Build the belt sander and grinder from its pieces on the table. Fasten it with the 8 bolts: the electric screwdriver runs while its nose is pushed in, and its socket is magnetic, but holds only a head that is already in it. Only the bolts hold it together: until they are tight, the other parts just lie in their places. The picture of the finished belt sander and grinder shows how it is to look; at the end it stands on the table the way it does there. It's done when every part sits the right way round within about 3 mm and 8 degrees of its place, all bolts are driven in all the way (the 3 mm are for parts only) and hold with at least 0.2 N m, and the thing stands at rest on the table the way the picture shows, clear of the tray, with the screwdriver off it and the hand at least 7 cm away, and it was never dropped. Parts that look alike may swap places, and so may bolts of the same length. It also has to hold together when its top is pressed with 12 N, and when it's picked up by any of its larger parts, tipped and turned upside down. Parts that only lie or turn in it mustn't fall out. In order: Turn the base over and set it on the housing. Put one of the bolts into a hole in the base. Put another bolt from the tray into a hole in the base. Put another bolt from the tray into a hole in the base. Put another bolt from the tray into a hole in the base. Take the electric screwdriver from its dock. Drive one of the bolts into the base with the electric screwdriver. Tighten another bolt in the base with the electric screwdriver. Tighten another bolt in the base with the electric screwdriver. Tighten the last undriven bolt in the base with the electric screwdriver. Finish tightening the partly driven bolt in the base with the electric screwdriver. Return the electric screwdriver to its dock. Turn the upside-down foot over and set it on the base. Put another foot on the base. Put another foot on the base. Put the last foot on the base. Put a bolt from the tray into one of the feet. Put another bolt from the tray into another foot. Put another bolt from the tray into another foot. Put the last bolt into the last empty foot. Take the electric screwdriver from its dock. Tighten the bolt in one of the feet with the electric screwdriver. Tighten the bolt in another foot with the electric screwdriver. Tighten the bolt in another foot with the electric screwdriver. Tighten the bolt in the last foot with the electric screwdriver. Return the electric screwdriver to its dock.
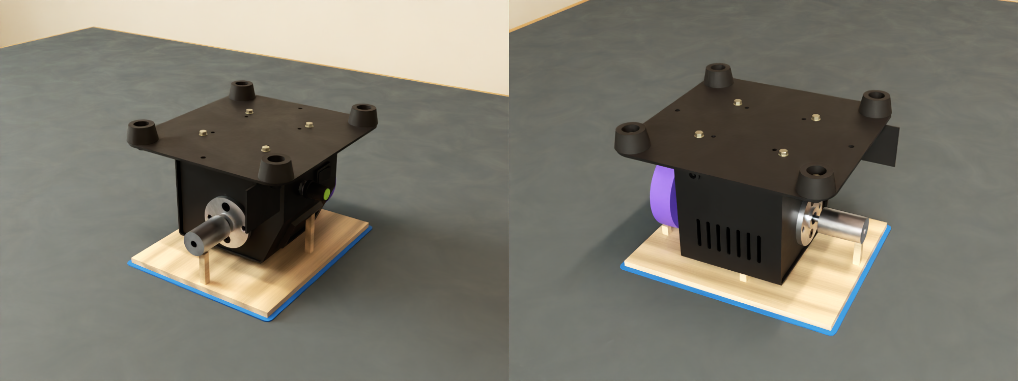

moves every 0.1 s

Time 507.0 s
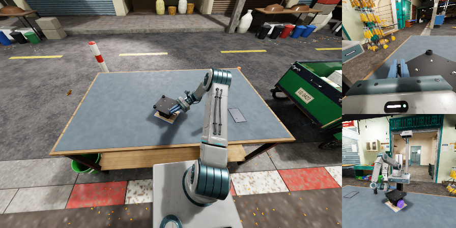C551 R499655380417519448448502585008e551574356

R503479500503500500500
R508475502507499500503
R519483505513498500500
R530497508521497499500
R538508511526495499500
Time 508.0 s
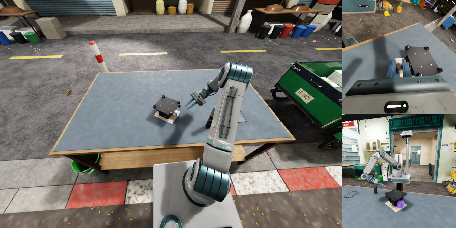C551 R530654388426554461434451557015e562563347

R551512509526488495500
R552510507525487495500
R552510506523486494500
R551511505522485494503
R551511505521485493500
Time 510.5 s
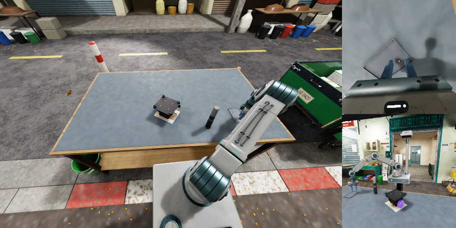C551 R638682389496600503453501412032e597572330

hold
R500500500
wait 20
R500500500500500500479
R500501500
R500503500
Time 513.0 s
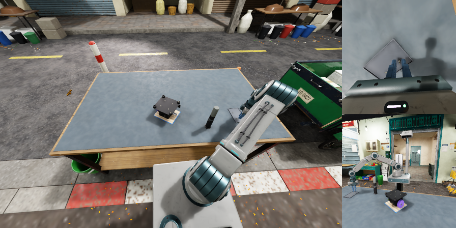C551 R638682389496600503452501412011e597572330

R500504500500499499500
R500505500
R499505500500499500500
R500505499500499500500
R501505500500499500500
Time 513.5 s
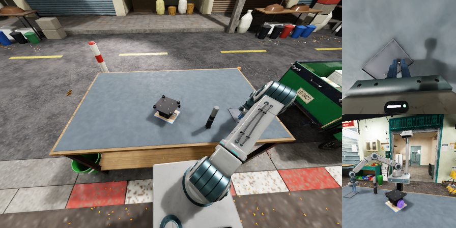C551 R638685389497600503454501411011e597574331

R501506500
R500505500
R500504500
R500502500
R500502500
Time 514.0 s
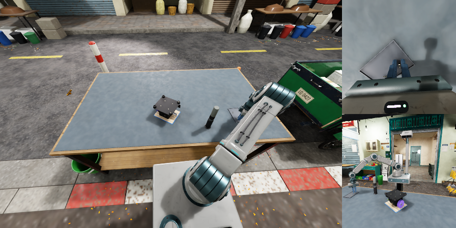C551 R638687389497600503454501411011e598575331

R500502500
R499503500
R500502500
R500502499
hold
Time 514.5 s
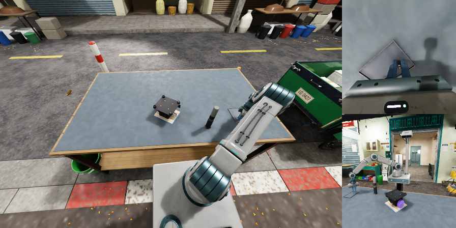C551 R638688389497600503454501411011e598576332

R500500500
hold
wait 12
R500500500500500500489
hold
R500500499
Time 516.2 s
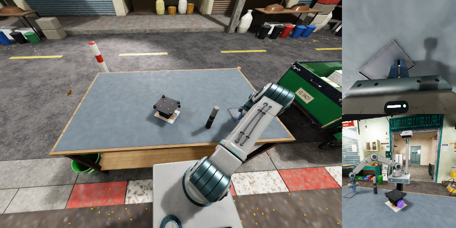C551 R638688389497600503454501411006e598576332

hold
hold
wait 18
R500494500
R499485500
R493479503500499498500
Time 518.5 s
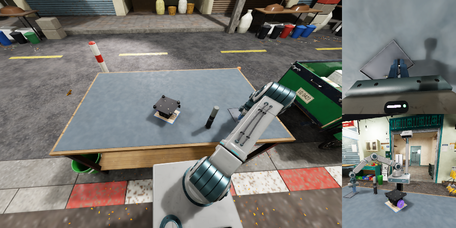C551 R638685389497600503454501411006e597574331

R483480506500497495500
R470482510499496492500
R459484512499495489500
R455486515499494488500
R455488516499494488500
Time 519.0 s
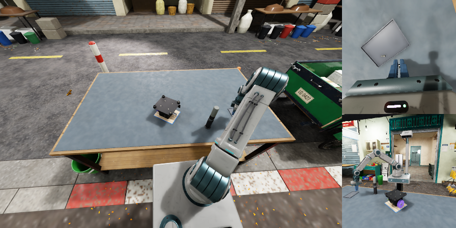C551 R622676394512599503462507408006e581560336

R456488514499494488500
R454486512499494487500
R453486512499494487500
R453487512499494487500
R454488513499494488500
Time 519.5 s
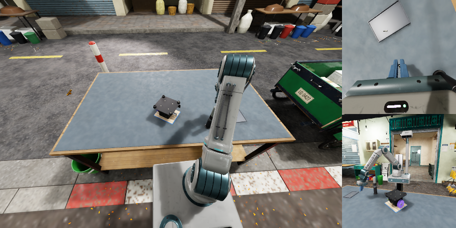C551 R598670401534594504475513404006e552552342

R454487515499494488500
R454488515499494487500
R453487514499494487500
R452487513499494487500
R453487513499495487500
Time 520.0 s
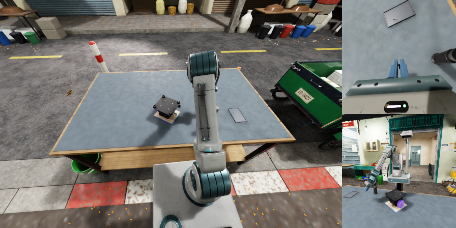C551 R573663408554584507489516402006e525552343

R454488514499494487500
R455488514499494488500
R455490514499494488500
R454491515499494487500
R453492515499494487500
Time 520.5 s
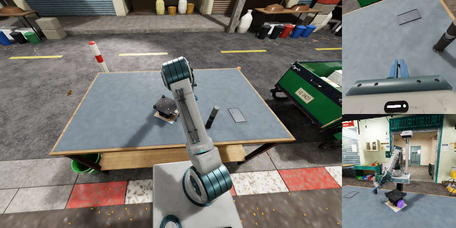C551 R549657416571570513503515401006e504558342

R452492515499494487500
R453492515499494487500e464524497
R453492515500494487500
R453491515500493487500
R453490515499493487500
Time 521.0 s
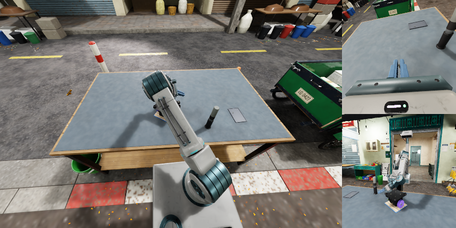C551 R524652424583552521517512402006e486571341

R452489516499494487500
R451489516499494488500
R454491515500494488500
R457494514500494488500
R460498513500495489500
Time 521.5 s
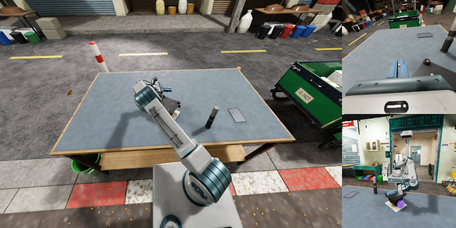C551 R499647432590533530530505405006e475589341

R464501512499495491500
R470504510499496492500
R475505508500497493500
R482508506500497495500
R490510503500498497500
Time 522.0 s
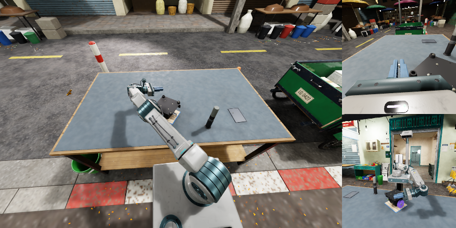C551 R483650436591521535536499407006e474611344

R496508501
hold
hold
hold
hold
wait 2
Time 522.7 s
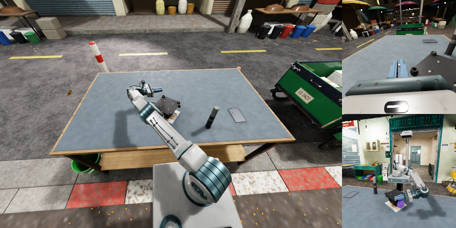C551 R482652437591520536537499407006e474616344

hold
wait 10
R501500498
R504500492
R506500486
R506501482
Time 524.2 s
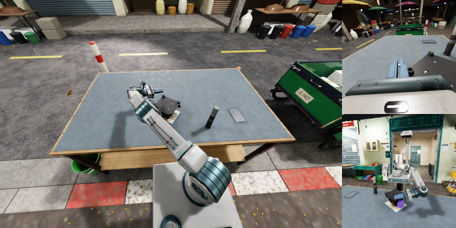C551 R484652433591519536537499407006e471608342

R506502482
R506502484
R505503488
R502506493
R501507498
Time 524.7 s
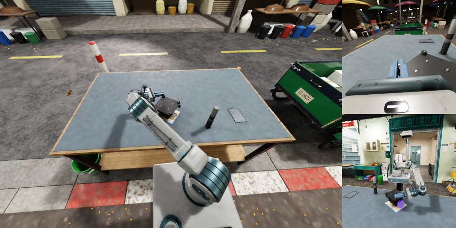C551 R486654426591520536537499407006e467599337

hold
hold
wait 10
R500500499
hold
R500501498
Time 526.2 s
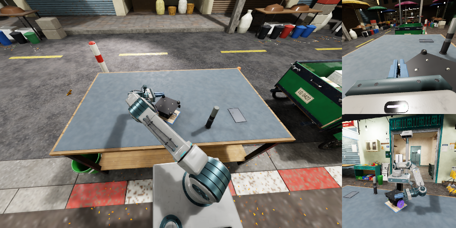C551 R486655426591520536537499407006e467600337

hold
R501501499
R501501500
R501502500
hold
